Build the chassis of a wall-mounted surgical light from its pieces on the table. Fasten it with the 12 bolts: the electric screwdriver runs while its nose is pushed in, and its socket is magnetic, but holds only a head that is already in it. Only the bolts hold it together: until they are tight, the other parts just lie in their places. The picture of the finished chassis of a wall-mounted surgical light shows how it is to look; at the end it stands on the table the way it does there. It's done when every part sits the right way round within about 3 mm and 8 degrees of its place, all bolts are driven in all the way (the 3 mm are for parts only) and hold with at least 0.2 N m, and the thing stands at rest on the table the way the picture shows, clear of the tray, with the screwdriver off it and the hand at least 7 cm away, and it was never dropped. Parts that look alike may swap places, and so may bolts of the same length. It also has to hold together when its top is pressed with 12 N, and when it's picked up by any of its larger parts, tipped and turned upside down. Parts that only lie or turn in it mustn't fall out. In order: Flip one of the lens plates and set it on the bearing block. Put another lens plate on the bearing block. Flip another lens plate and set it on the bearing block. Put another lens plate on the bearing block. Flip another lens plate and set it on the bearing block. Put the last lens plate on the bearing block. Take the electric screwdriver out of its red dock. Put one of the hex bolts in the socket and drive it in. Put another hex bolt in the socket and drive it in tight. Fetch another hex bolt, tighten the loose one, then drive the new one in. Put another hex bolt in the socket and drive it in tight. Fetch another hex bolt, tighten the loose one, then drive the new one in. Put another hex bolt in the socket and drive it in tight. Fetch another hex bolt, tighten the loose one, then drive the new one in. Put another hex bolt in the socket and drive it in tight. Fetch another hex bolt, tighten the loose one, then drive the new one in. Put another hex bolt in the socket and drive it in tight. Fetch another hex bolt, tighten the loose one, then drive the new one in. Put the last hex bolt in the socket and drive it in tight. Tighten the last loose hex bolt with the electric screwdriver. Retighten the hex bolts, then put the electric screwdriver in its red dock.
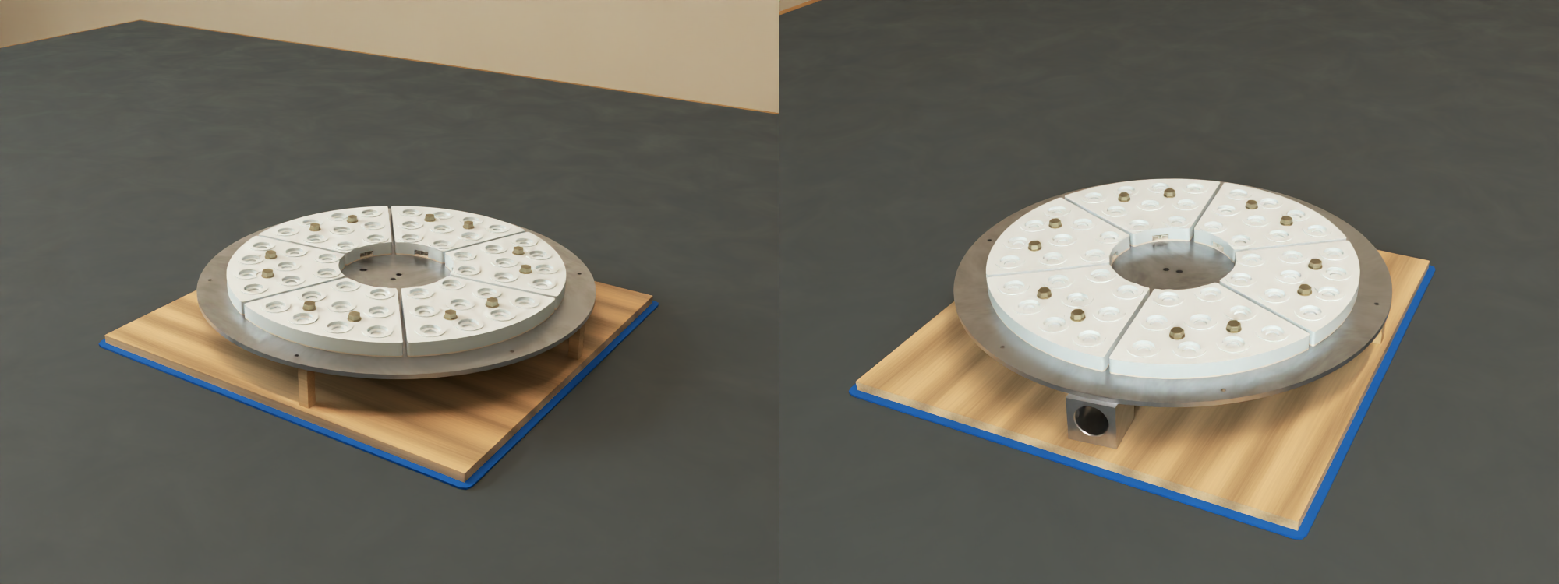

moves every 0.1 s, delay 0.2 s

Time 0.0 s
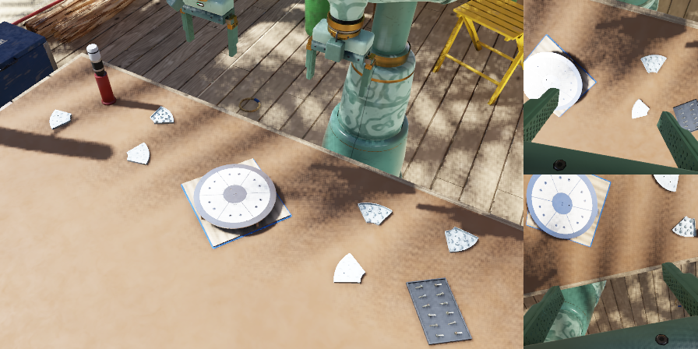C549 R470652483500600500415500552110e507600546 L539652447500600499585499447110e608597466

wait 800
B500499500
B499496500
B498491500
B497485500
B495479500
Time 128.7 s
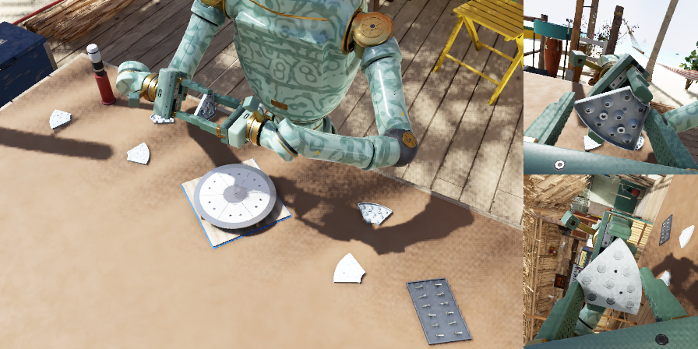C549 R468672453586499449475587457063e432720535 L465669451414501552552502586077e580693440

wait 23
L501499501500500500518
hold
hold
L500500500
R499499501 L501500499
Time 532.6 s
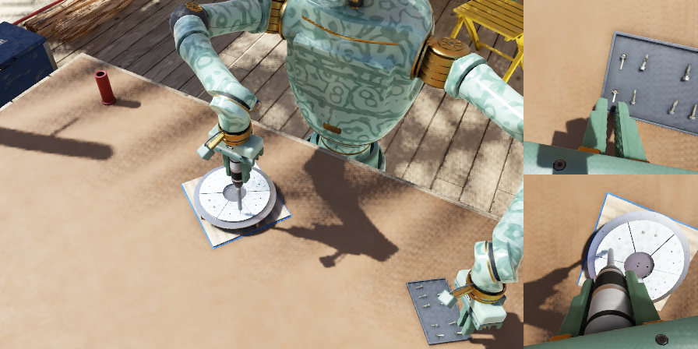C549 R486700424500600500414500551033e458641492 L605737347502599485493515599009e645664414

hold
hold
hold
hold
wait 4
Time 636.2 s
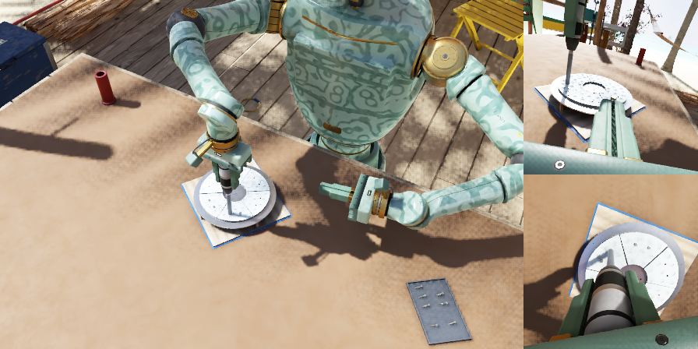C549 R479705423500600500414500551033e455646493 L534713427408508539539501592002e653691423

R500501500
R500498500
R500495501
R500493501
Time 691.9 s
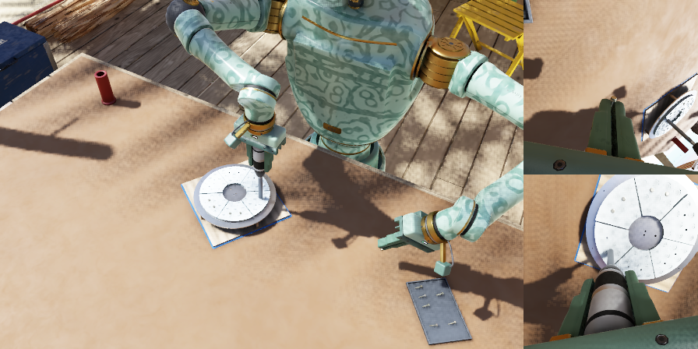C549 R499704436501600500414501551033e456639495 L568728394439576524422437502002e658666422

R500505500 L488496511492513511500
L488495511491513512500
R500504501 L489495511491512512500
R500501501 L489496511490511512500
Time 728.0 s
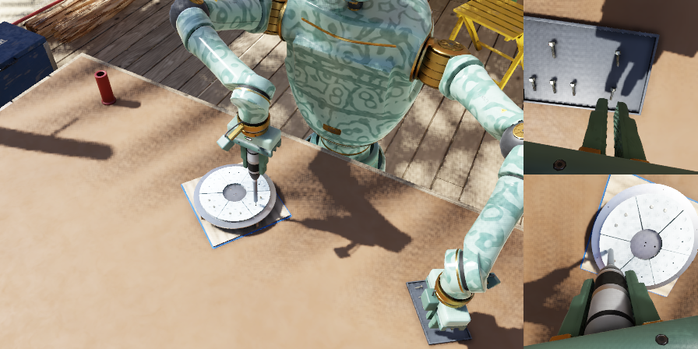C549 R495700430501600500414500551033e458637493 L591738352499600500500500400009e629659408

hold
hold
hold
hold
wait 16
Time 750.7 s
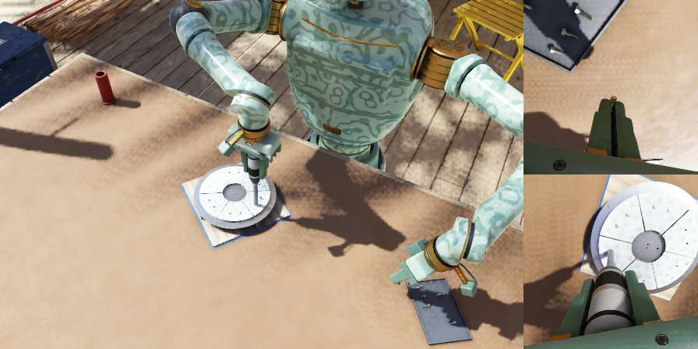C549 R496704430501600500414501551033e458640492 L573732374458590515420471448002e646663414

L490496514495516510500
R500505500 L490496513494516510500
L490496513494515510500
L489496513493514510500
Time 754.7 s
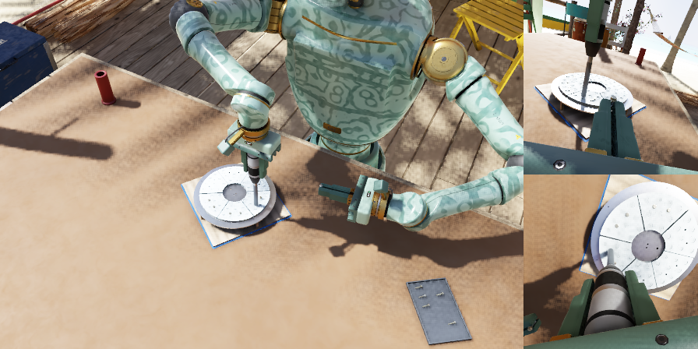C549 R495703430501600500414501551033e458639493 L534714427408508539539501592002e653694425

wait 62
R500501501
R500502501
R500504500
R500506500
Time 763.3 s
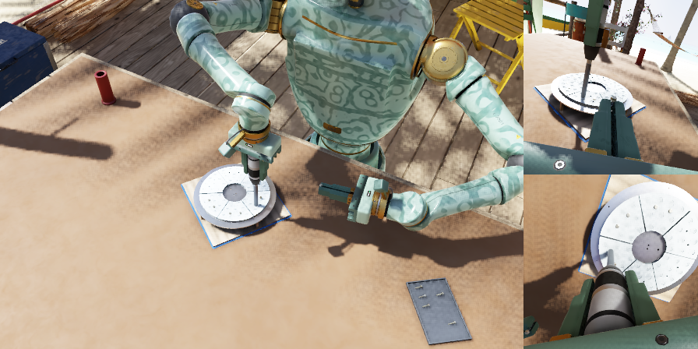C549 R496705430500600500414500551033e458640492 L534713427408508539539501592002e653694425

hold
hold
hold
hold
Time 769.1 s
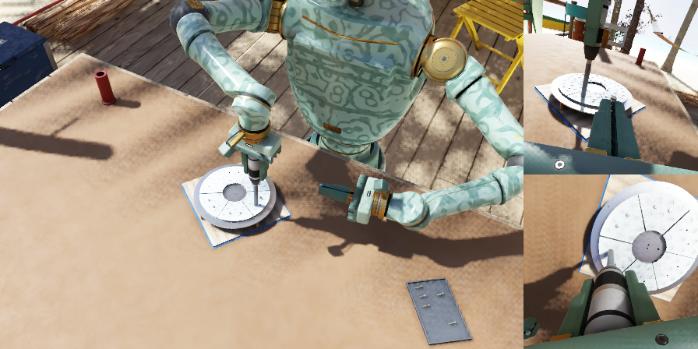C549 R496705430500600500414500551033e458640492 L534713427408508539539501592002e653694425

hold
hold
hold
hold
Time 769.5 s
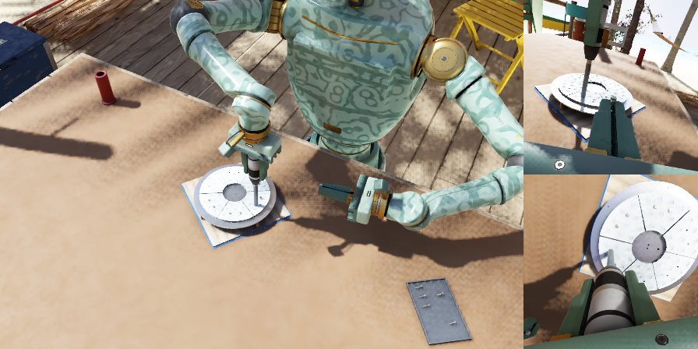C549 R496705430500600500414500551033e458640492 L534713427408508539539501592002e653694425

hold
hold
hold
hold
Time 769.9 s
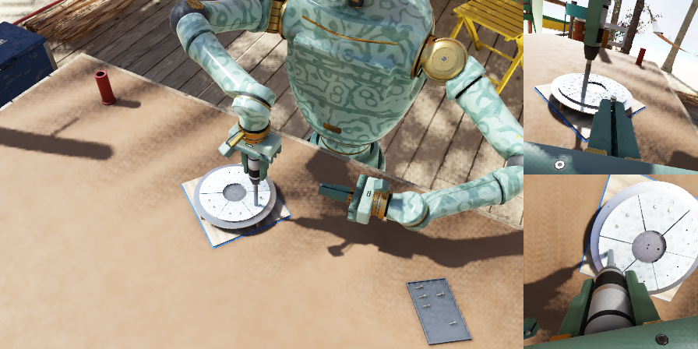C549 R496705430500600500414500551033e458640492 L534713427408508539539501592002e653694425

hold
hold
hold
hold
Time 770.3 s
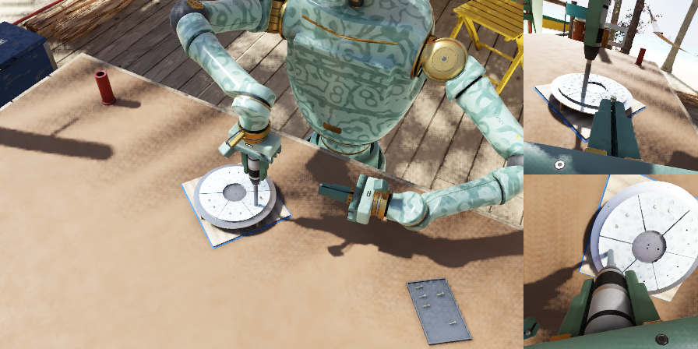C549 R496705430500600500414500551033e458640492 L534713427408508539539501592002e653694425

R500501501
R500497501
R499494500
R499493500
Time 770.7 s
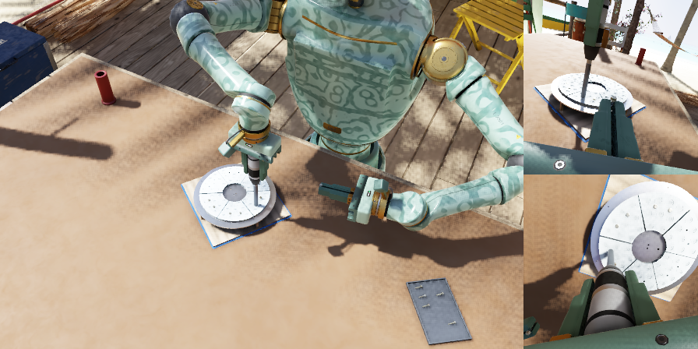C549 R496704430500600500414500551033e458640492 L534713427408508539539501592002e653694425

R500490501
R501488502
R504492507
R506496512
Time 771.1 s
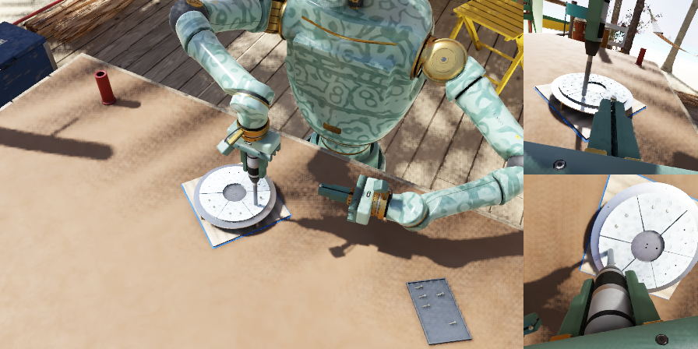C549 R495702430501600500414501551033e458638493 L534713427408508539539501592002e653694425

R508498515
R507500514
R504503508
R501505503
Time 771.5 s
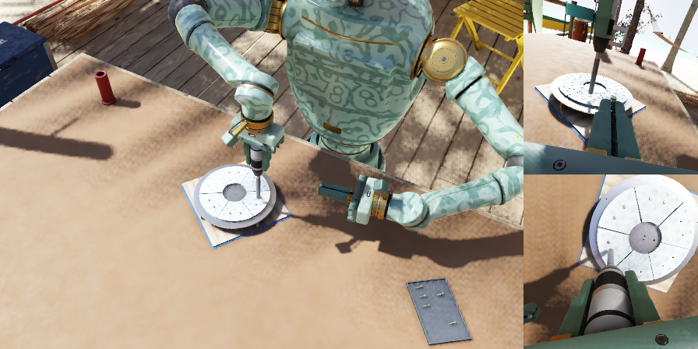C549 R498700434500600500414501551033e457636495 L534713427408508539539501592002e653694425

R500504501
R501503501
R501502501
R500503501
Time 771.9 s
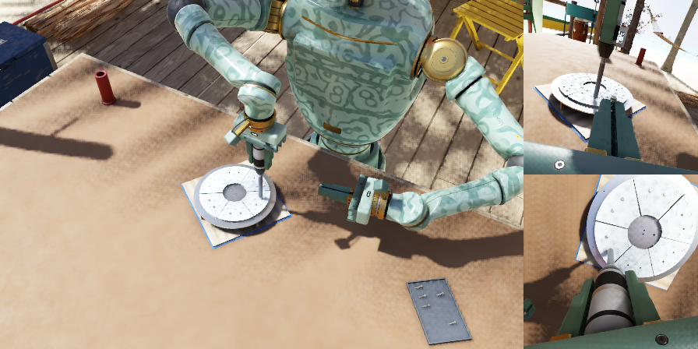C549 R499702436501600500414500551033e457636495 L534714427408508539539501592002e653694425

R500503500
R500504500
hold
R500503501
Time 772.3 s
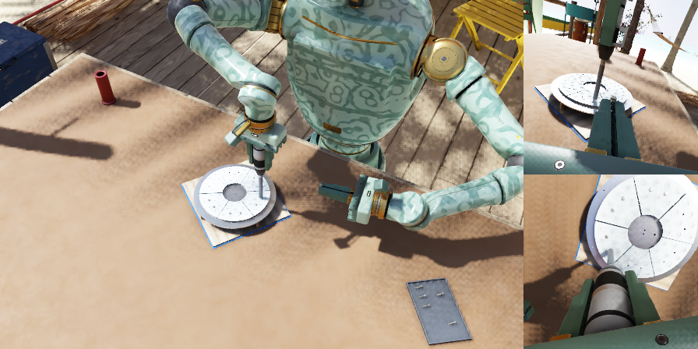C549 R499703436501600500414501551033e457637495 L534713427408508539539501592002e653694425

hold
R500503501
hold
R500503501
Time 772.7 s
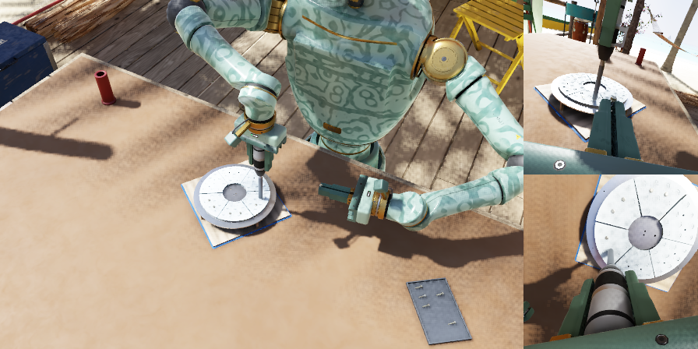C549 R499703436500600499414501551033e457637495 L534713427408508539539501592002e653694425

hold
R500503501
R500503501
R500504501
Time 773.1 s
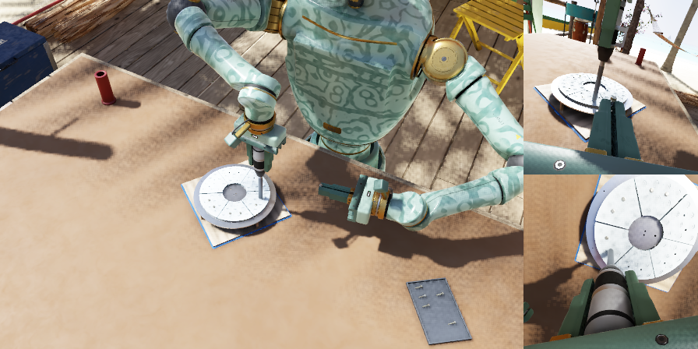C549 R499704436500600499414501551033e456637495 L534713427408508539539501592002e653694425

hold
R500504501
hold
R500504501
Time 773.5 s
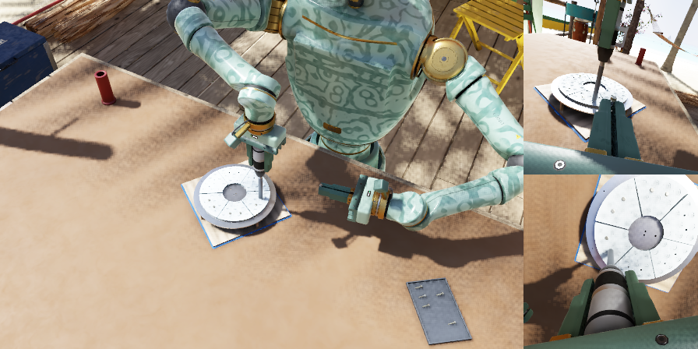C549 R499704436501600499414501551033e456638495 L534713427408508539539501592002e653694425

R500504501
R500505501
hold
hold
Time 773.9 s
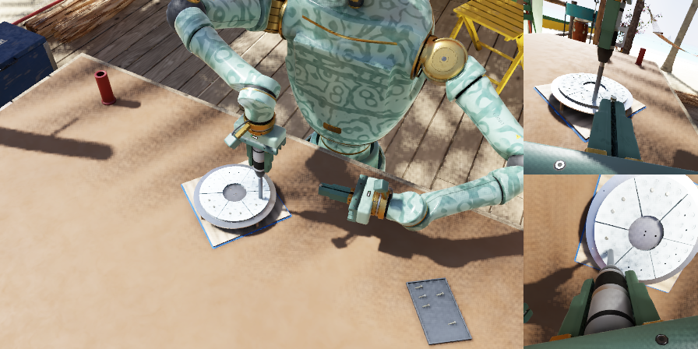C549 R499704436501600499414501551033e456638495 L534713427408508539539501592002e653694425

hold
hold
R500504501
hold
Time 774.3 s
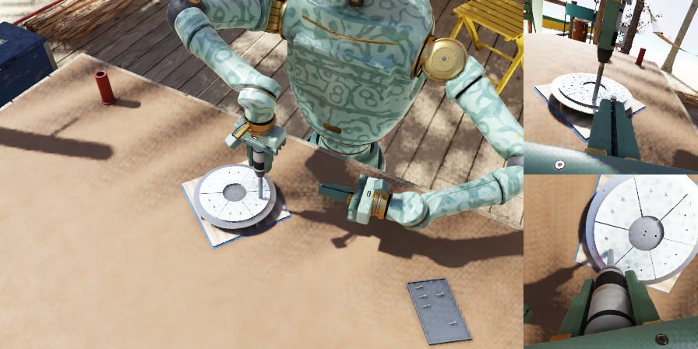C549 R499705436501600499414501551033e456638495 L534713427408508539539501592002e653694425

hold
R500504501
hold
hold
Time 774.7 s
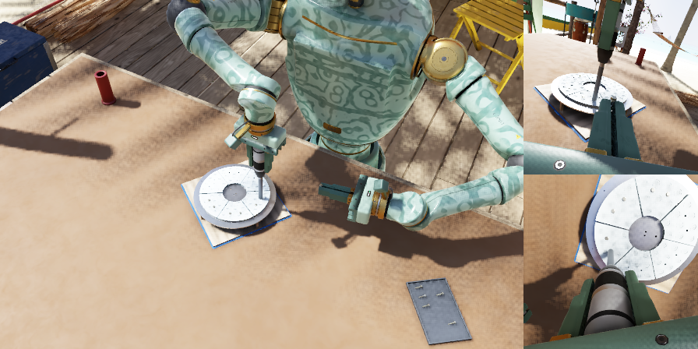C549 R499705436500600499414501550033e456638495 L534713427408508539539501592002e653694425

hold
hold
hold
hold
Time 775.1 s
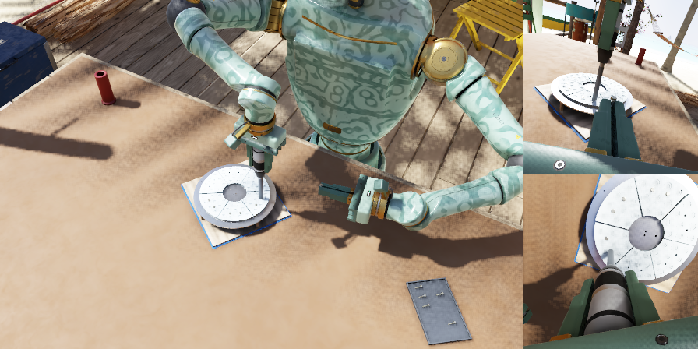C549 R499705436500600499414501551033e456638495 L534713427408508539539501592002e653694425

hold
R500502501
R500499501
R500495501
R500491501
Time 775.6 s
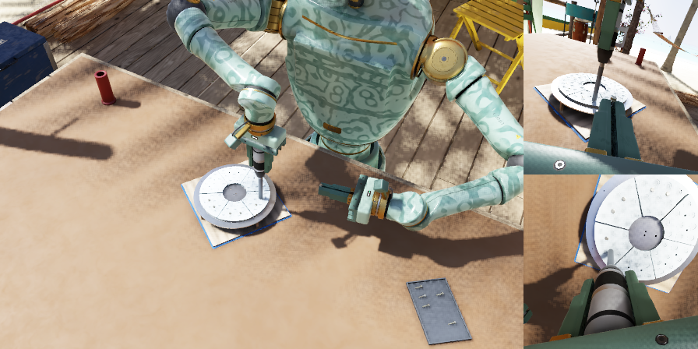C549 R499704436500600499414501551033e456638495 L534713427408508539539501592002e653694425

R500486501
R501479501
R503476500
R507473498
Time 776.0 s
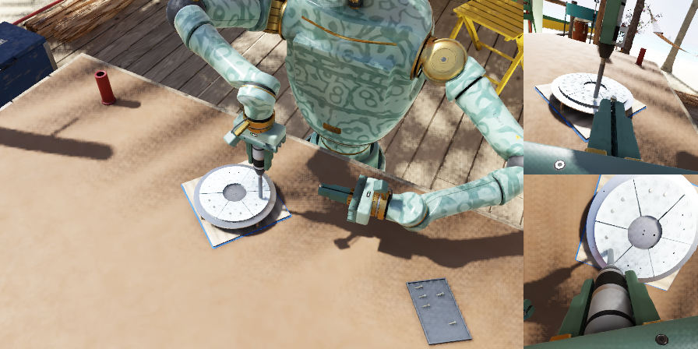C549 R498701436501600500414501551033e457636495 L534713427408508539539501592002e653694425

R512469497
R519466495
R528467493
R535472491 L500500501
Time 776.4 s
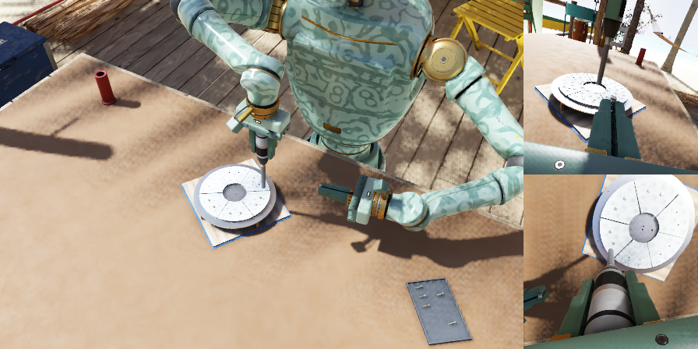C549 R501690435501600500414501551033e460630496 L534713427408508539539501592002e653694425

R538480489 L496500502
R537486489 L491500504
R531492492 L486501506
R524495494 L484501507
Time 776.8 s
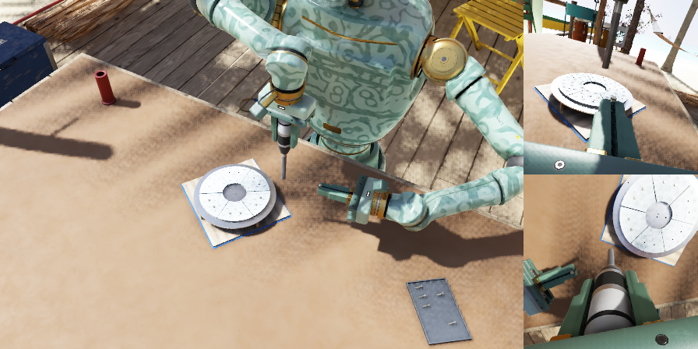C549 R514679431500600500414500551033e472623491 L533714427408508539539501592002e652695425

R516498496 L486500507
R509500498 L490500505499500500500
hold
L499500501
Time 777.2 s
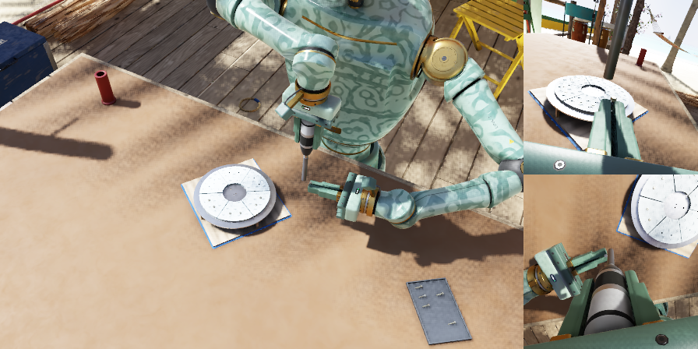C549 R525677428500600500414500551033e482623487 L527714429408508539539501592002e648697423

hold
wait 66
R501499502
R502501504
R503502506
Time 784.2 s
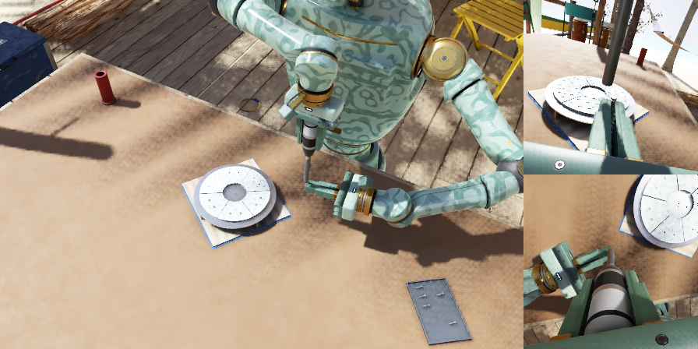C549 R526677427501600500414501551033e482623486 L526714430408508539539501592002e647697423

R503504507
R502506506
R501508503 L500499501
R500507501
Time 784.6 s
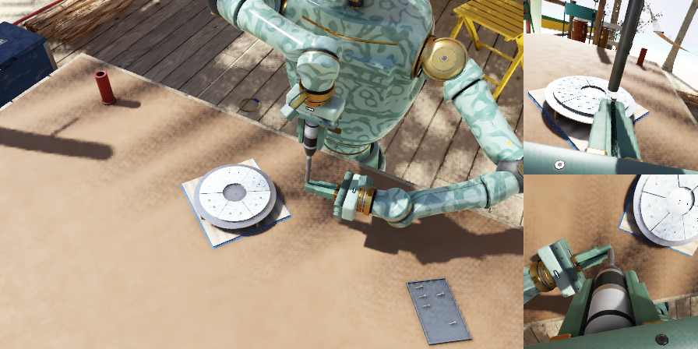C549 R527679429501600500414501551033e481623487 L526714430408508539539501592002e647697423

R500506500
R500505500
L500497500500500501509
R500502501
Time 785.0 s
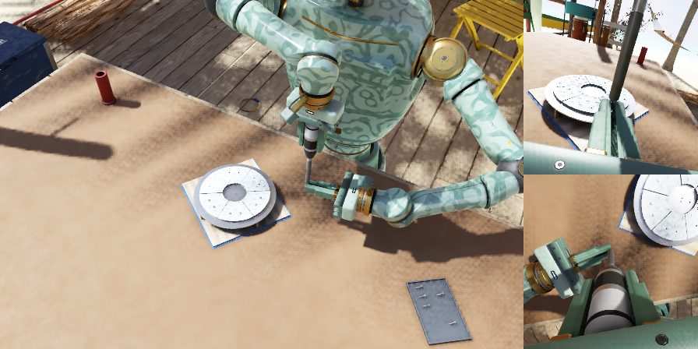C549 R527682430501600500414501551033e480624486 L526715430408509539539501592003e647697423

L500497501
hold
hold
R501501501
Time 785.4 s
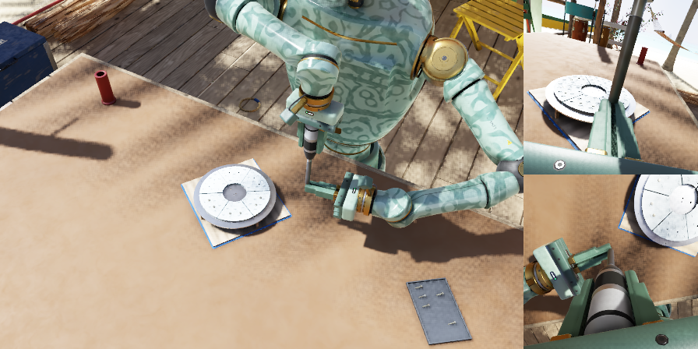C549 R527682430501600500414501551033e480624486 L526714430408508539539501592002e647697423

R500499501
R500497501
hold
hold
hold
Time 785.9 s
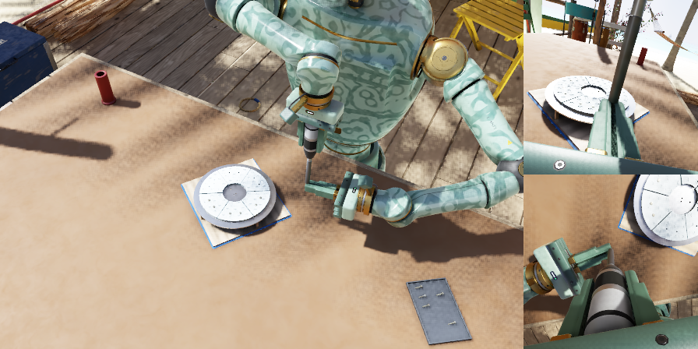C549 R527681430501600500414501551033e480624486 L526714430408508539539502592002e647697423

hold
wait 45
L500499501500500500514
L500499501500500500507
hold
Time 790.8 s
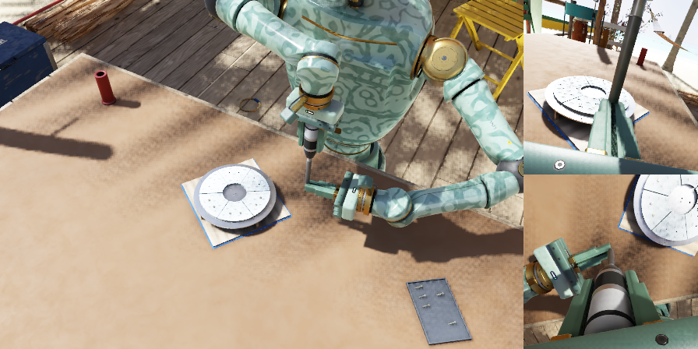C549 R527681430501600500414501551033e480624486 L526714430408508539539501592002e647697423

hold
L501500500
L504499499
L509499497501500500500
R500499501 L515499494502500499500
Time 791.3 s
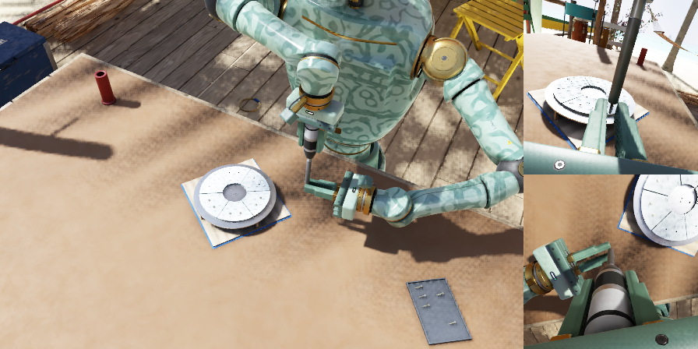C549 R527682430501600500414501551033e480624486 L526714430408508539539501592010e647697423

R499499502 L519499492503499497500
R496500504 L519500491505498495500
R489502509 L516501491509498492500
R479506515 L513502491512497489500
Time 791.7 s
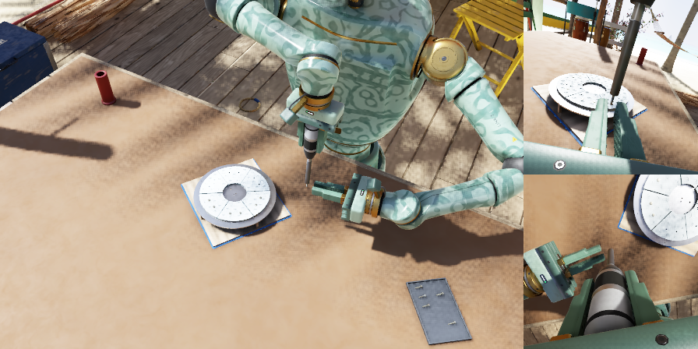C549 R527682430501600500414500551033e480624486 L532714427408509538538498592009e651695424

R471509520 L511502491513496488500
R464511525 L510503492514496487500
R460512529 L510504491514496487500
R459513529 L510504491514496487500
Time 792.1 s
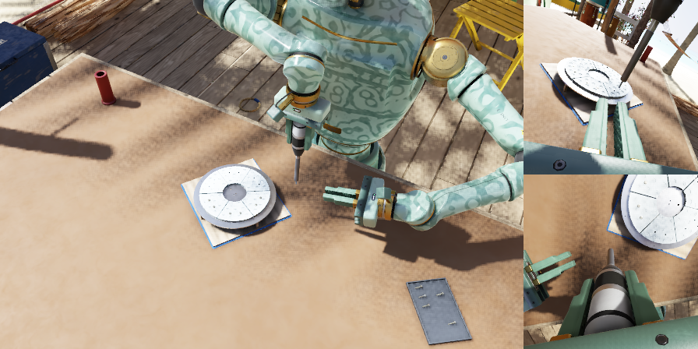C549 R519685435501600499414501551033e471624491 L537715423408516536533479592009e655689424

R460514528 L511503492514496487500
R466514524 L511503492514497487500
R473513519 L511503492514496487500
R483513513 L511504492514495487500
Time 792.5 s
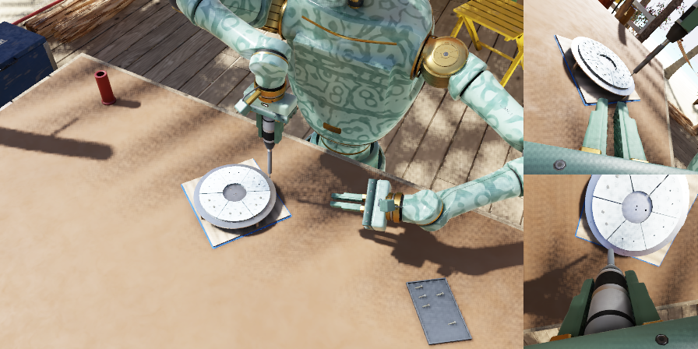C549 R502691447501600499414501551033e455627503 L541717419410527535521455587009e657683423

R491512508 L511504491513494487500e501487498
R496509503 L511503490513493487500
R499505501 L511503490512492487500
R501503501 L511503491512492488500
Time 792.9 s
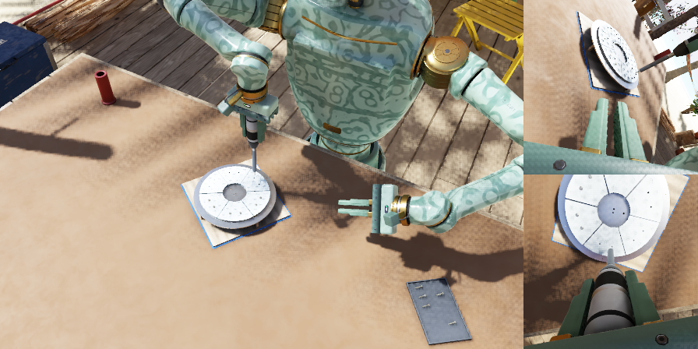C549 R494697453501600500414501551033e448631509 L546719415414537536504436577009e658678423

R501502501 L511503492512491488500
L511503491512491488500
R500500501 L511503491513491487500
L511503491513491487500
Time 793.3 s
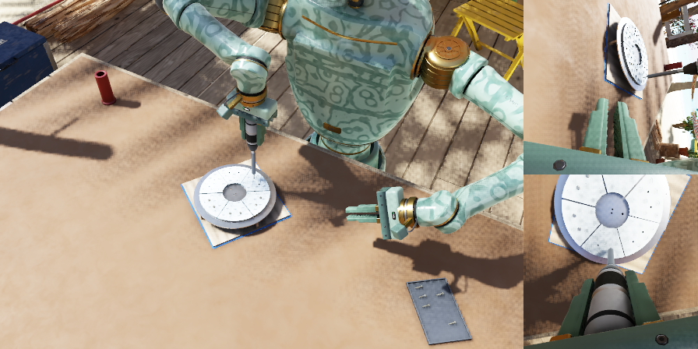C549 R494699453501600500414501551033e448632509 L550721411417546533483425563009e659674423

L510503492512491488500
L510503492512491488500
L511503492512490488500
L511503492511489488500
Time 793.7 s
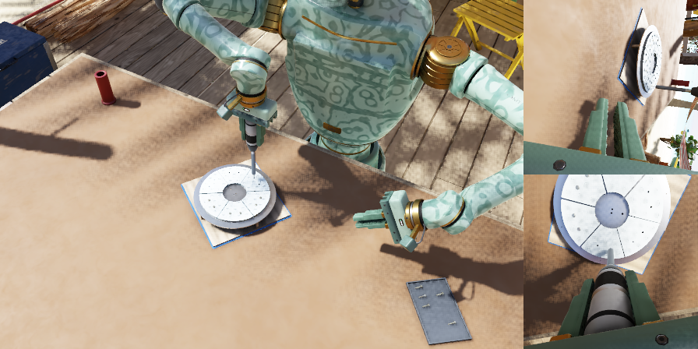C549 R494699453501600500414501551033e448632509 L555722407423555531461420545009e660672423

L511503492510489488500
L511502491510488488500
L511502490509487488500
L512502491509487489500
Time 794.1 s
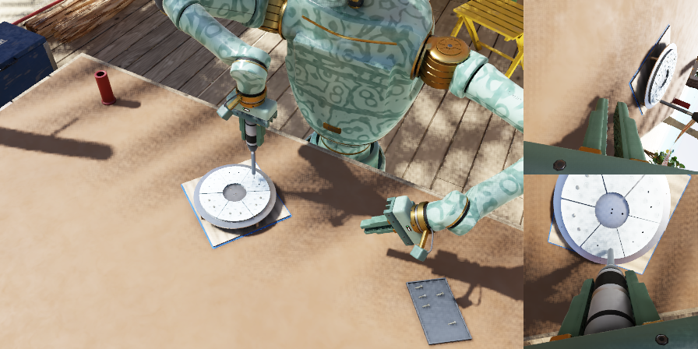C549 R494699453501600500414501551033e448632509 L559724403428563529442423525009e660670423

L512503491509487489500
L511503491509487489500
L511503491509487489500
L511502491509487489500
